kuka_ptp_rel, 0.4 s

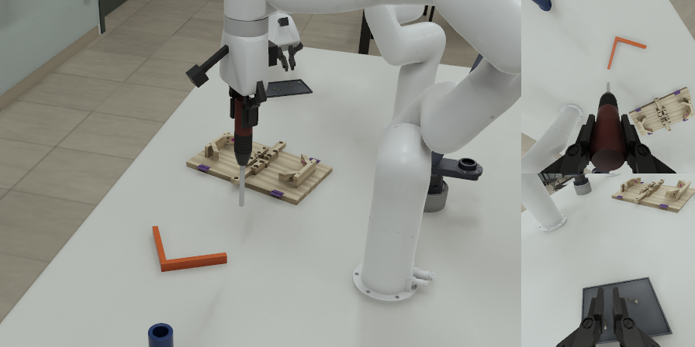R joints -43 46 7 82 13 103 -150, 442 -533 84, -42 69 -59, 89 43 -14, 11. L joints -2 -36 0 131 1 85 42, 353 334 335, 0 -1 -100, 69 -72 0, 34. Camera 65 1464 896, 19 -84 -51, -97 -24 4

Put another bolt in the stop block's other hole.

R: PTP_REL {A1 -2.65, A2 8.28, A3 1.23, A4 -9.82, A5 -1.82, A6 4.28, A7 -8.22}
L: GRIP(0.0)
